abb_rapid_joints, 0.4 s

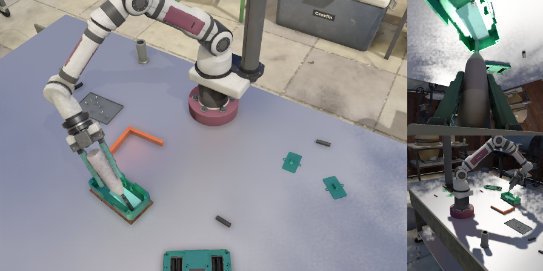R joints 25 42 91 29 74 -126, 463 -36 145, 24 64 -73, -79 56 24, 37. Camera 783 442 936, -54 -34 -77, -52 86 -1
MoveAbsJ [25.3,42.3,90.9,29.3,74.2,-125.5], vmax, fine, tool0;
g_MoveTo 37.2;

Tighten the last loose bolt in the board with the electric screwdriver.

MoveAbsJ [25.6,41.8,90.7,28.6,74.8,-125.3], vmax, fine, tool0;
g_MoveTo 27.3;
